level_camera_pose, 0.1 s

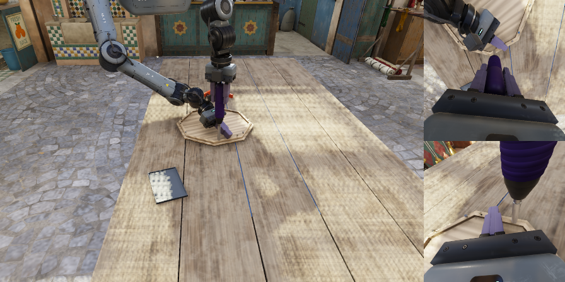R 68 558 923, 62 45 -64, -72 0 -69, 0. L 31 401 906, 0 100 0, 94 0 -35, 34. Base. Camera 595, 0 54 84, 100 -1 0
R517640481562545436428500431000 L508600477500600500594500465034 B500500500

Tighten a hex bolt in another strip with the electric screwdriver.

R516641481562546436428500431000 L508601477500600499594500465001
